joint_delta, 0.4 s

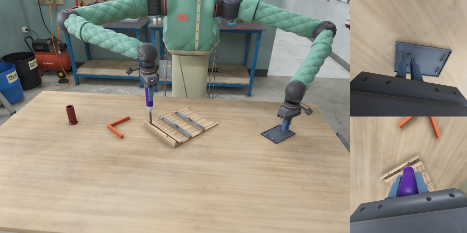R joints 87 44 -97 110 -96 82 -53, 728 -149 196, 1 -1 -100, -87 -50 0, 33. L joints 60 72 -82 103 75 -71 -112, 674 518 29, 0 0 -100, 57 -82 0, 11. Torso joints 716. Base. Camera 1798 81 760, -85 -9 -53, -10 99 0

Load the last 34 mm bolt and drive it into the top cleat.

R450503564501477539495467 L503502502503502496500500 T495 B500500500
